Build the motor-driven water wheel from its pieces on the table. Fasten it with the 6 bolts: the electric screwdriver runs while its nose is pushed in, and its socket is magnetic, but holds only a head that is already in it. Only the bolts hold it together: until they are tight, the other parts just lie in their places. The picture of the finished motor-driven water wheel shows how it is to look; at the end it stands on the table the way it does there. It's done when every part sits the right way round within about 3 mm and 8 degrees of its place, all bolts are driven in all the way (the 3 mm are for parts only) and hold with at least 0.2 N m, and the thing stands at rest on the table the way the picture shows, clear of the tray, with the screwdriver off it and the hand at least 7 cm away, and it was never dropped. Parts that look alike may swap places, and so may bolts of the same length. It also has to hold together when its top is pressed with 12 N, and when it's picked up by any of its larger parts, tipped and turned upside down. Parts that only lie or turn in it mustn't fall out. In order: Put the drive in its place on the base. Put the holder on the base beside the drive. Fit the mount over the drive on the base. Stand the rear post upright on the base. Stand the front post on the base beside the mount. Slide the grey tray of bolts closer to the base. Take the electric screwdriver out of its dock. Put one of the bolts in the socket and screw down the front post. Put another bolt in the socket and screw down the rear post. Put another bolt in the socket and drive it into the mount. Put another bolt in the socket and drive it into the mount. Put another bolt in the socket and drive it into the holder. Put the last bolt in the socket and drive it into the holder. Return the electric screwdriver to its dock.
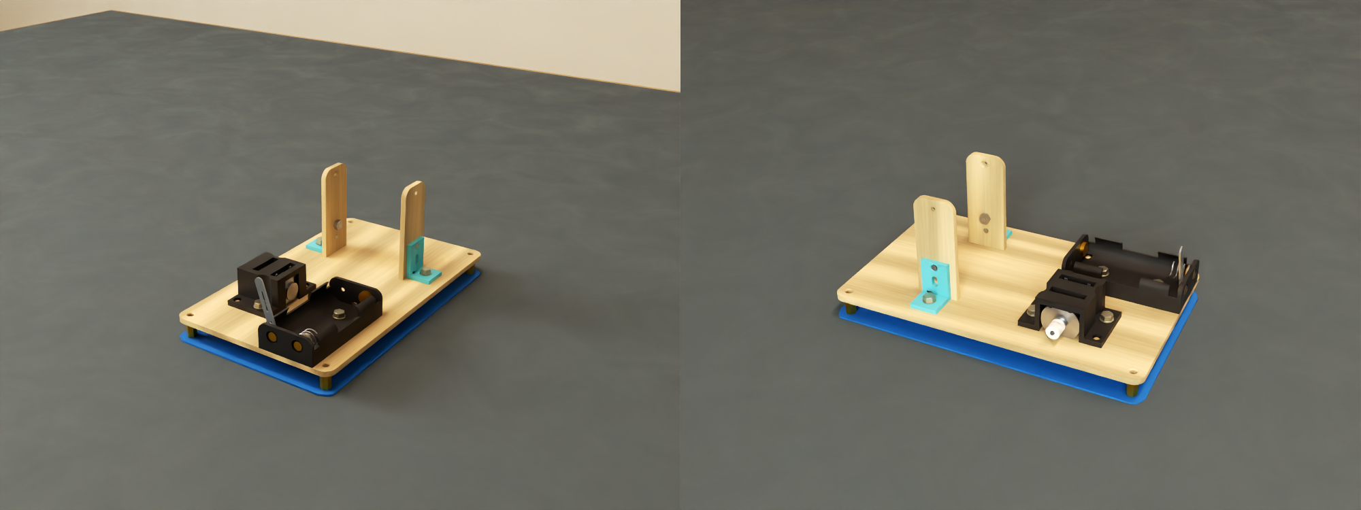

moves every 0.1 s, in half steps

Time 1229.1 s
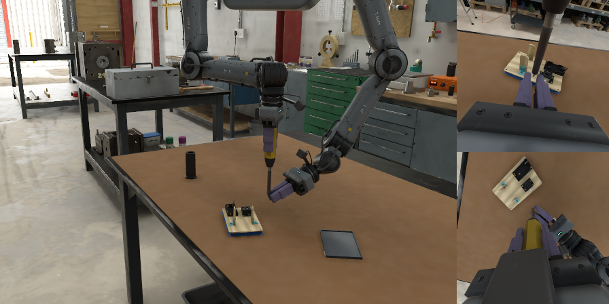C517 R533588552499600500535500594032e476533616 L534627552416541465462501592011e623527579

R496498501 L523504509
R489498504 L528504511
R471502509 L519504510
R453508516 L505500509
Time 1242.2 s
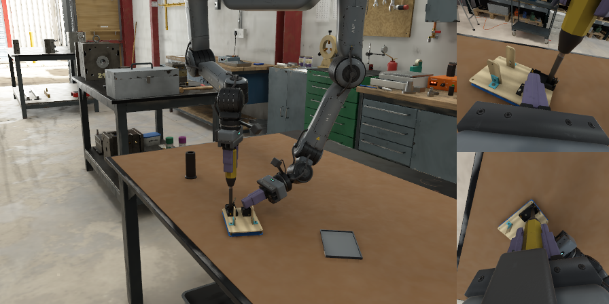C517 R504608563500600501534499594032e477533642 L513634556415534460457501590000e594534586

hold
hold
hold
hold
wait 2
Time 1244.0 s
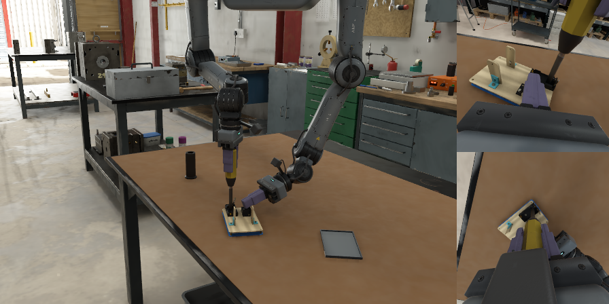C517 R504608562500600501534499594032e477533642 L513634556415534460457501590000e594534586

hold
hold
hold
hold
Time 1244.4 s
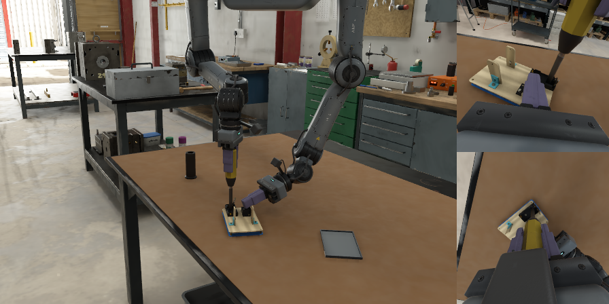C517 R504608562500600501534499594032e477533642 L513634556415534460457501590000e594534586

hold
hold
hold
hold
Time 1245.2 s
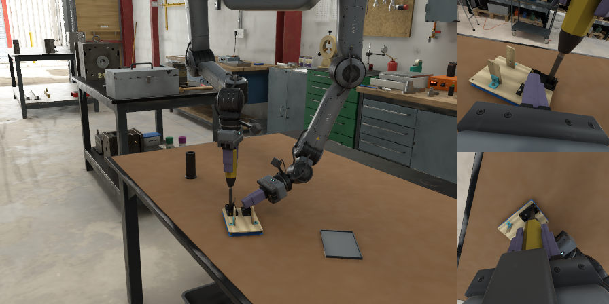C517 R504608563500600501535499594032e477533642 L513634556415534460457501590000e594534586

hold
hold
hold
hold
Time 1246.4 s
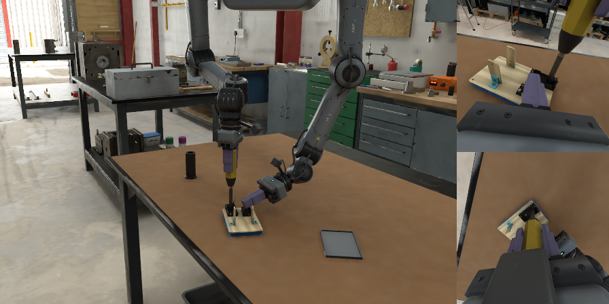C517 R504608563500600501535499594032e476533642 L513634556415534460457501590000e594534586

hold
hold
hold
hold
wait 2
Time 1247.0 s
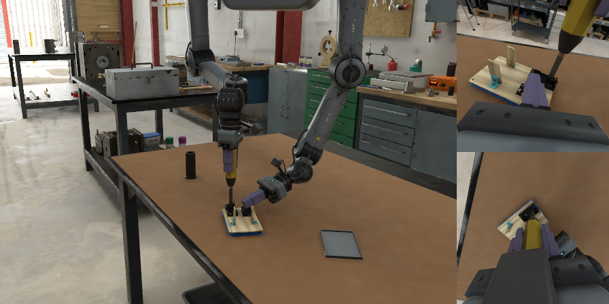C517 R504608563500600501535499594032e476533642 L513634556415534460457501590000e594534586

hold
hold
hold
hold
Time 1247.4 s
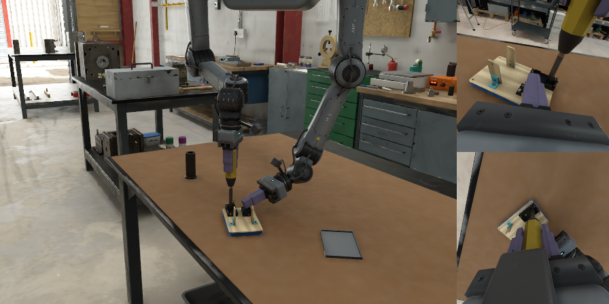C517 R504608563500600501535499594032e476533642 L513634556415534460457501590000e594534586

hold
hold
hold
hold
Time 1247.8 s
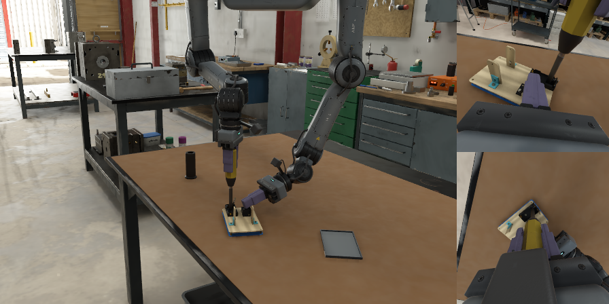C517 R504608563500600501534499594032e476533642 L513634556415534460457501590000e594534586

hold
hold
hold
hold
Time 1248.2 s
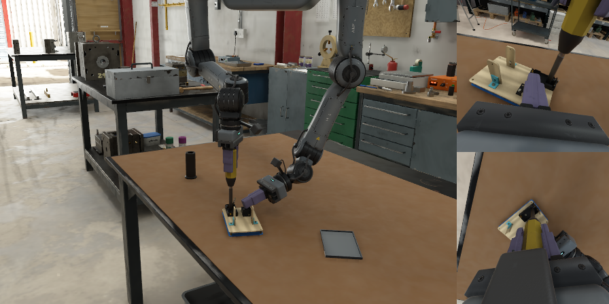C517 R504608563500600501534499594032e476533642 L513634556415534460457501590000e594534586

hold
hold
hold
R500504500
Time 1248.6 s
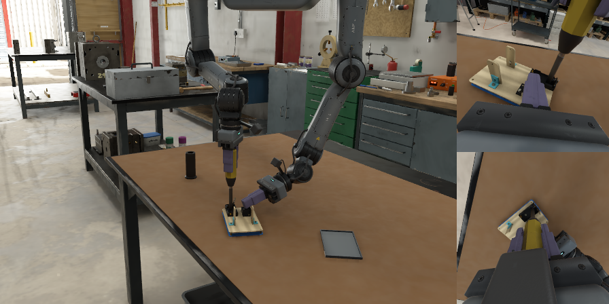C517 R504608563500600501534499594032e476533642 L513634556415534460457501590000e594534586

R500500500
R500496500
R498488501
R500476500
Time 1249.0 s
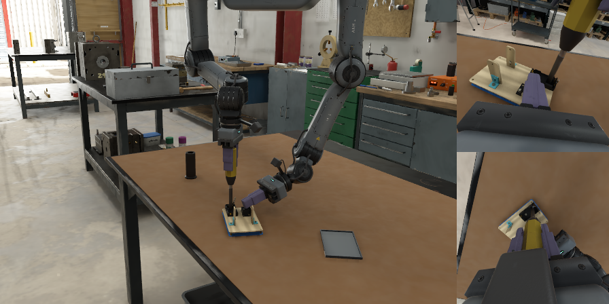C517 R503607563500600500534500594032e476533643 L514634556415534460457501590000e594534586

R499462498
R499450496
R499442498 L503500501
R500438500 L508488503
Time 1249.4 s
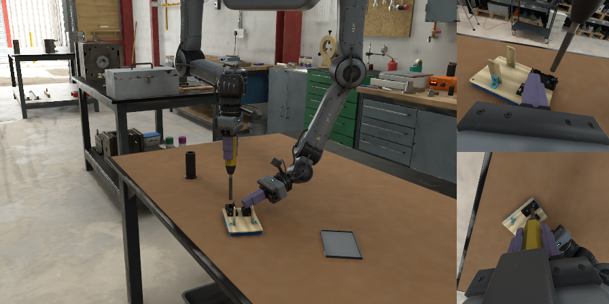C517 R503596562500600500535500594032e466533639 L514634556415535460457501590000e595534586

R503442501 L514476508
R503456501 L519468510
R500470500 L519466510
R500484500 L514472508
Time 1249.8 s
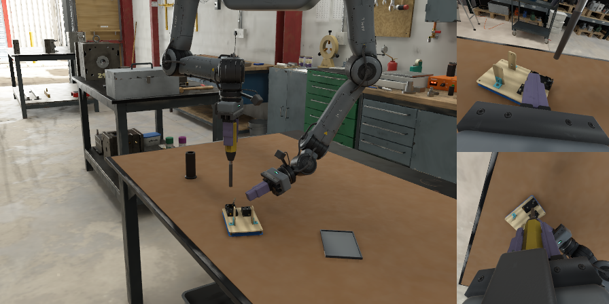C517 R503586563500600500535500594032e456532634 L517628558415535460457501590000e608532585

L507482502
L503492501
hold
hold
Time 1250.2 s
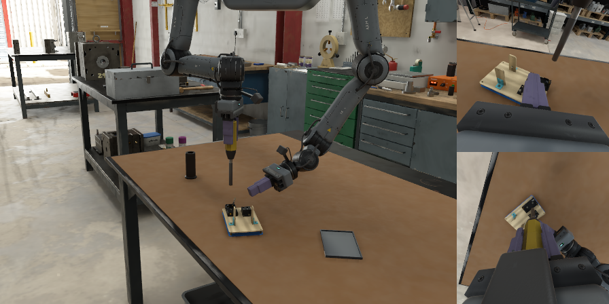C517 R503586563500600500535500594032e456532634 L518625559415535460457501590000e611531585

hold
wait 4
R500496500 L500496500
R500492500e500494500 L500494500e499494503
hold
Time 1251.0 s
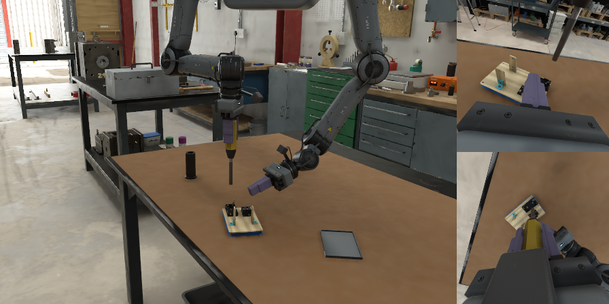C517 R504585563500600500535500594032e456532634 L518624559415535460457501590000e612531585

hold
hold
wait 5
B499500499
B494499492
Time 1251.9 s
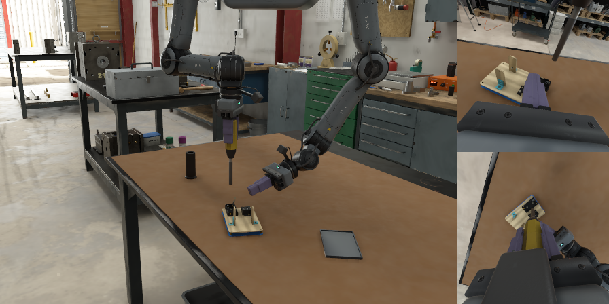C517 R503585563500600500535500594032e456531634 L518624559415535460457501591000e611530585

B485499480
B474498466
B465498453
B457498443
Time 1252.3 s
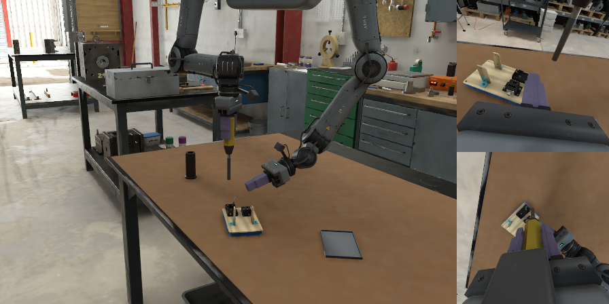C517 R502585576500600500544500590032e462531652 L516624571412535468467501594000e611530588

B451498435
B447498430
B446498428
B448498430
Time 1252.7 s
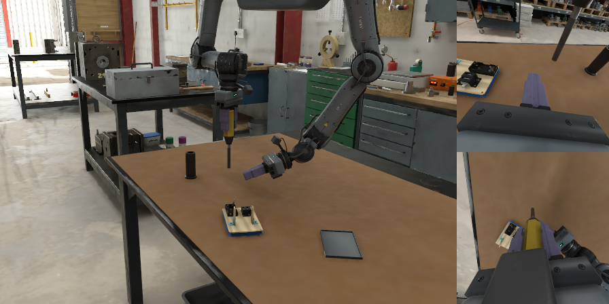C517 R503585606500600500562500579032e480531688 L516624597407535488487501599000e612530594

B451498435
B456498442
B464498451
B473499463
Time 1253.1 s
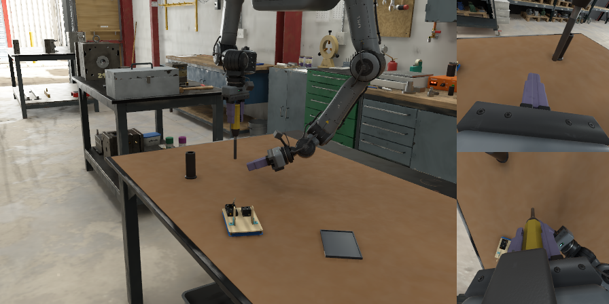C517 R509585630500600500575500566032e501531715 L520624620406535505505500600000e614530599

B484499477
B494499491
hold
hold
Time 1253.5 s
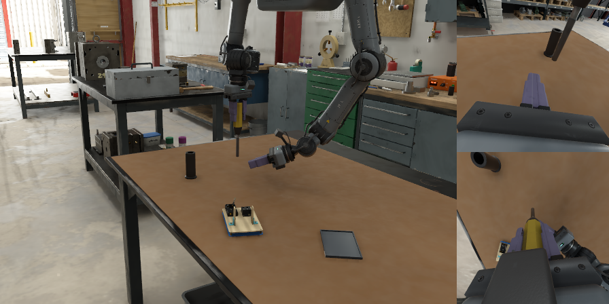C517 R510585635500600500578500563032e506531721 L521624624407535509510501600000e614530599

hold
hold
hold
hold
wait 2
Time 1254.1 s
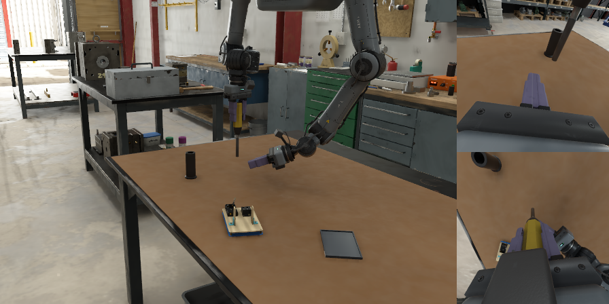C517 R510585635500600500578500563032e506531721 L521624624407535509510501600000e614530599

hold
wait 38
R496496499500496500500 L504500495501498498540
R484494498497490500500 L511500486501496496540
R468488495496478502500 L522498469500490490540
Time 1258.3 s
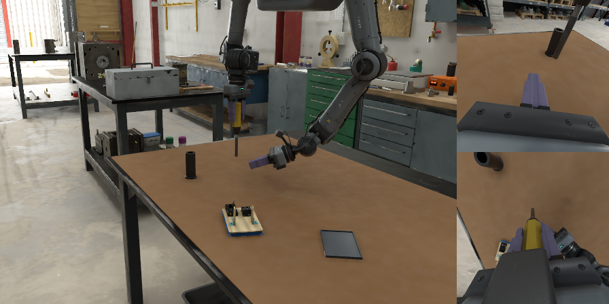C517 R509585635500600499575501566032e507531721 L522624623407536508508500600000e616530598

R447482496495462503500 L535498449504482482540
R427478499493448505500 L548496433506474477540
R416476503493438505500 L559496422505470474528
R413478510496434505500 L565494414505466474500
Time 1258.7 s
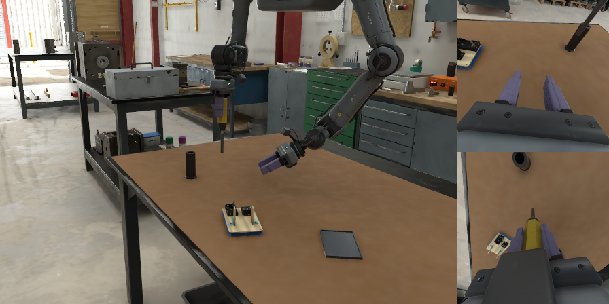C517 R494580635498600494546506589032e512531723 L532624609415552493490497599050e627525592

R413480520499432504500 L567494413504464472500
R414486531502432504500 L568494414503464474500
R418492539506434502500 L570494415501464476500
R428498540509440502500 L571492413501462476500
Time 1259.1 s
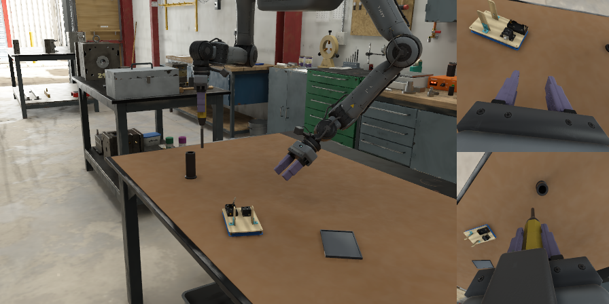C517 R475578641500600495496505600032e520532720 L548622590431568473462499593050e638518587

R441506535509450502500 L570492412501462476500
R458514528507464501500 L570490412500462477500
R476520517504480501500 L570488412499460479500
R491520505502492501500 L570488412496460479500
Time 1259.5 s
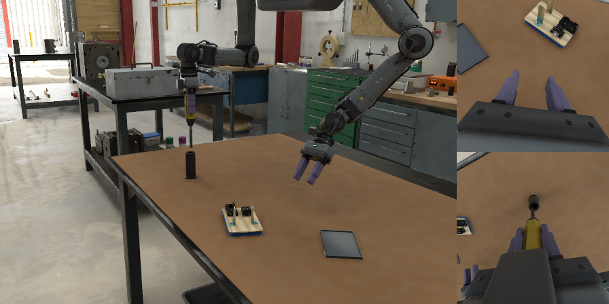C517 R465581647500600500468500595032e521533717 L564620570455578456437507577050e645511583

R499516502 L572486412495462481500
R500508500 L571484416495462481500
L562484424494464482500e510490497
L551486439494470485500
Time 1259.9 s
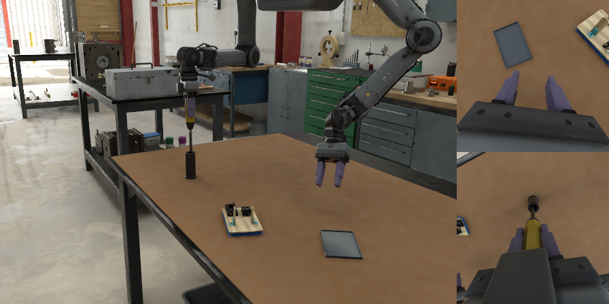C517 R465583647500600500467500594032e521533717 L579617551481581444420520556050e648508580

R499498502 L535490459496480489500
L520494475497488495500
L507498491
hold
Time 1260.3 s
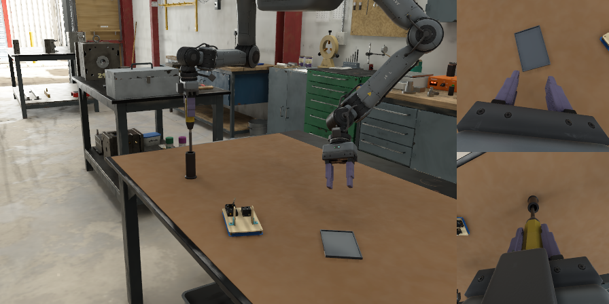C517 R465583647500600500467500594032e521533717 L584615545491580441415525547050e648507580

hold
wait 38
R499500502
R499502502
R497506500
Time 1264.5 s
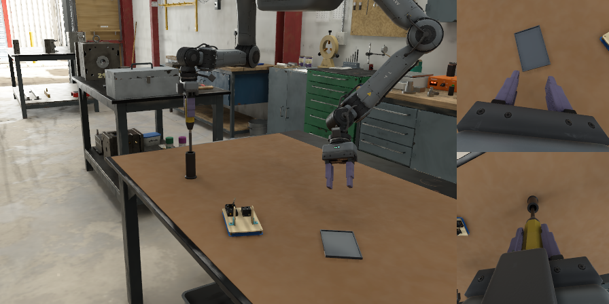C517 R465584647500600500467500594032e522533717 L584615545491580441415525547050e648507580

R498510499
R500512500
R502518501
R499528502
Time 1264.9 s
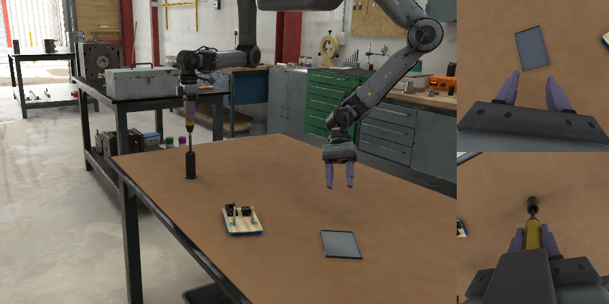C517 R465587648500600500467500594032e523533716 L584615545491580441415525547050e648507580

R500540500
R503548502
R503554502
R503554500
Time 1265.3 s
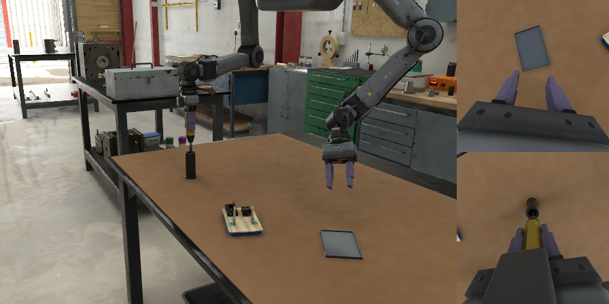C517 R465598648500600500467500594032e526533714 L584615545491580441415525547050e648507580

R501548498
R498540499
R497530500
R498518499
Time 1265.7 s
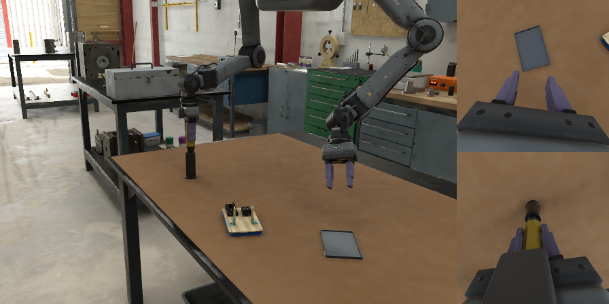C517 R465608648500600500467500594032e527533710 L584615545491580441415525547050e648507580

R500510500
R500506500
hold
hold
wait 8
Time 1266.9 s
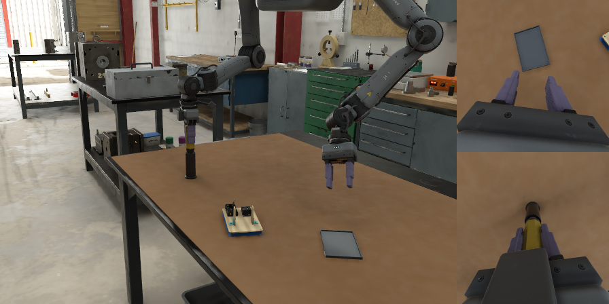C517 R465610648499600500467500594032e527533710 L584615545491580441415525547050e648507580

hold
hold
R503498500500500497524
R503500500
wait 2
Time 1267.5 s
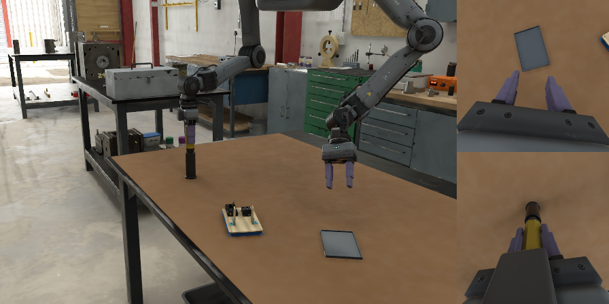C517 R465610648500600500467500594032e527533710 L584615545491580441415525547050e648507580

hold
R500500500500500500500
hold
R499496502
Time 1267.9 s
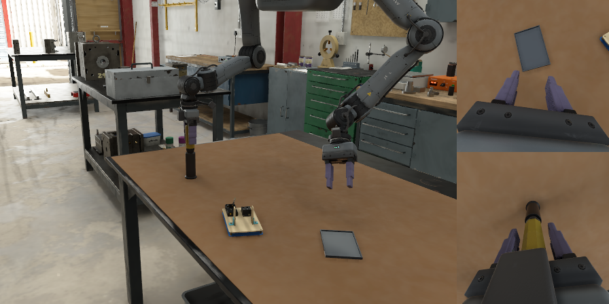C517 R465610648500600500467500594056e527533710 L584615545491580441415525547050e648507580

R500490500
R500478500
R498466499
R500454500
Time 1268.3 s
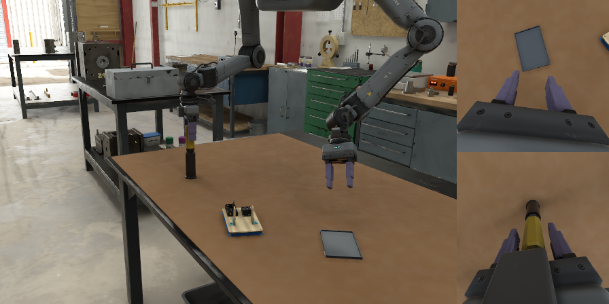C517 R465605648500600500467500594056e527533711 L584615545491580441415525547050e648507580

R500446500
R499448502
R497452500
R498464499
